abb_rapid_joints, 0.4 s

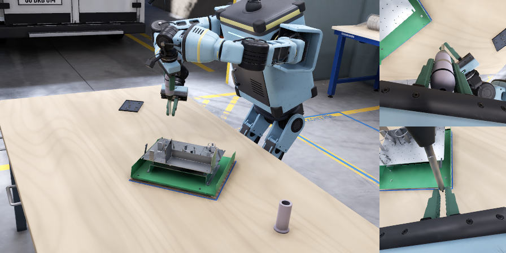R joints 105 23 -110 108 -149 36 63, 494 61 891, 44 62 -65, 82 -57 1, 12. L joints 117 30 -89 79 114 -89 48, 532 117 1036, -21 -30 -93, 0 -95 31, 36. Torso joints 446. Base. Camera 1231 1580 1546, -44 -81 -39, -89 46 6
T_ROB_R: MoveAbsJ [105.3,22.7,-109.9,107.7,-149.1,35.8,62.6], vmax, fine, tool0;
T_ROB_R: g_MoveTo 11.6;
T_ROB_L: MoveAbsJ [116.6,30.0,-88.9,79.3,114.0,-88.5,48.1], vmax, fine, tool0;
T_ROB_L: g_MoveTo 35.8;
Set_torso [445.9];
Set_base [0.0,0.0,0.0];

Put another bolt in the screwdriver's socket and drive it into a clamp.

T_ROB_R: MoveAbsJ [107.9,26.2,-110.4,112.4,-147.6,36.7,63.9], vmax, fine, tool0;
T_ROB_R: g_MoveTo 8.6;
T_ROB_L: MoveAbsJ [118.7,29.8,-89.6,76.2,115.2,-90.4,45.8], vmax, fine, tool0;
T_ROB_L: g_MoveTo 0.0;
Set_base [0.0,0.2,0.0];
